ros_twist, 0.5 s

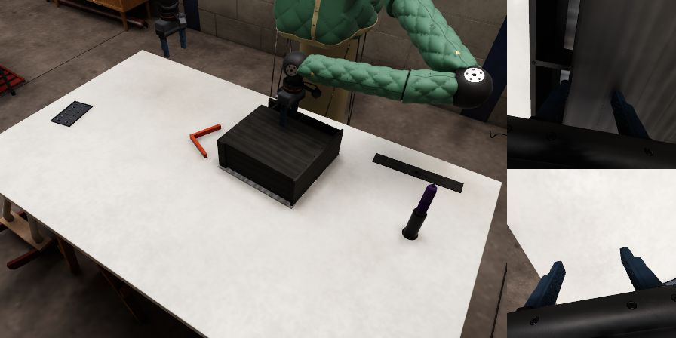R 562 -332 1041, 0 1 -100, 100 -9 0, 76. L 539 143 899, 9 -3 -100, 99 -9 9, 57. Base. Camera 1524 628 1758, -59 -38 -71, -54 84 0

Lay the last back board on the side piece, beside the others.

right_twist: {linear: {x: 0.000, y: 0.000, z: 0.000}, angular: {x: 0.00, y: 0.00, z: 0.00}}
right_gripper: {position: 0.076}
left_twist: {linear: {x: -0.011, y: 0.000, z: 0.001}, angular: {x: 0.01, y: 0.04, z: 0.00}}
left_gripper: {position: 0.059}
cmd_vel: {linear: {x: 0.000, y: 0.000}, angular: {z: 0.000}}
